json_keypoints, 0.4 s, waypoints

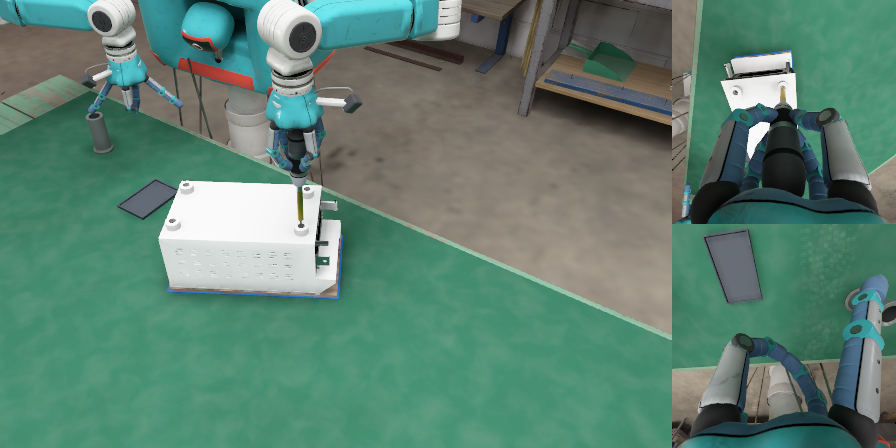R 321 -57 156, 0 0 -100, -82 -57 0, 0, tips 0 -5 111, 91 0 113, 0 5 110, -94 0 111. L 461 447 286, 1 2 -100, 42 91 2, 22, tips 0 17 122, 18 0 122, 0 -18 122, -17 0 122. Base. Camera 1129 886 848, -66 -36 -66, -48 87 0
{"right": {"points": [321.1, -57.8, 276.4, 328.9, -51.5, 156.4, 312.5, -62.9, 156.4], "thumb": [0.0, -5.3, 110.7], "index": [91.2, 0.0, 112.9], "middle": [0.0, 5.2, 110.2], "ring": [-94.0, 0.0, 110.6]}, "left": {"points": [459.9, 444.9, 405.7, 469.9, 466.2, 286.2, 452.2, 428.5, 285.3], "thumb": [0.0, 16.8, 122.5], "index": [17.9, 0.0, 122.3], "middle": [0.0, -18.2, 121.7], "ring": [-17.0, 0.0, 121.8]}, "base": [0.0, 0.0, 0.000]}

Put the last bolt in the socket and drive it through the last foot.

{"right": {"points": [320.7, -57.9, 276.3, 328.7, -51.7, 156.3, 312.2, -63.0, 156.3], "thumb": [0.0, -5.1, 110.8], "index": [94.8, 0.0, 109.8], "middle": [0.0, 4.9, 110.1], "ring": [-94.5, 0.0, 110.4]}, "left": {"points": [459.5, 444.9, 397.9, 466.4, 459.6, 278.2, 455.0, 435.2, 277.6], "thumb": [2.0, -9.2, 104.5], "index": [-19.1, 3.0, 93.8], "middle": [7.0, 15.6, 96.7], "ring": [13.1, 4.0, 100.8]}, "base": [0.1, 0.0, 0.000]}
